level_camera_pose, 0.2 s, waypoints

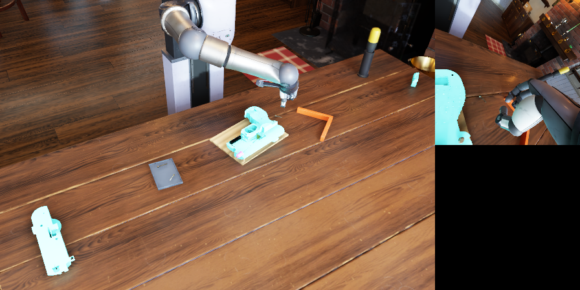R 243 802 1114, 0 100 0, 40 0 92, 4, tips 15 28 90, 15 51 91, 6 36 62, -8 34 55. Base. Camera 884, 1 67 74, 100 -1 0
R561701529500600500540500592004t500500500i500500500m500500500r500500500 B500500500

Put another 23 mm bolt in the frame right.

R560701529500600500522500598004i500499500r500499499
